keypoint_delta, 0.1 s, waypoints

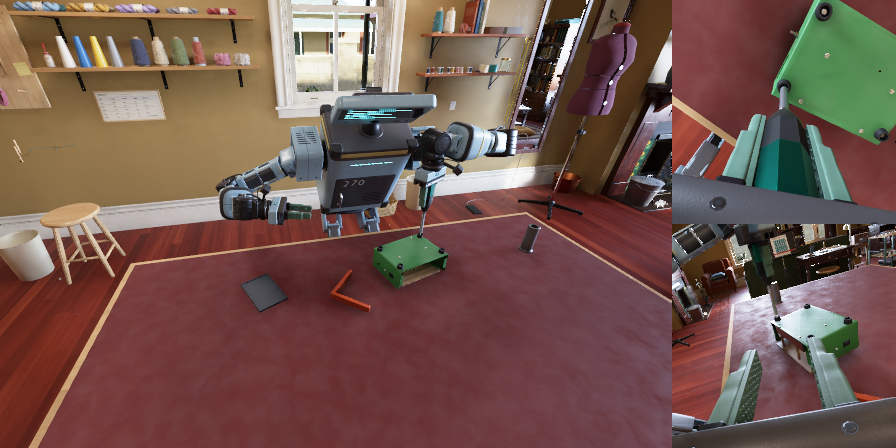R -93 474 880, 100 8 3, 3 0 -100, 40. L 309 462 934, 0 100 1, -75 1 -67, 31. Base. Camera 688, 0 51 86, 100 0 0

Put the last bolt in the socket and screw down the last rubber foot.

R501499500499500501499500501 L499503499512499512488499491 B500501500
